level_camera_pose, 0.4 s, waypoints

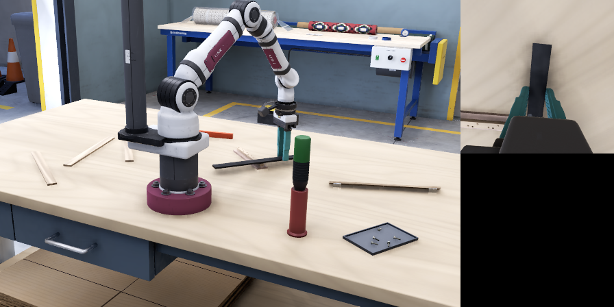R 177 570 1681, 0 100 0, 39 0 -92, 26. Camera 600, 1 32 95, 100 -2 0
R544642670500600500539500408026

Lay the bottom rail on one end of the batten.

R544643670500600500539500408000
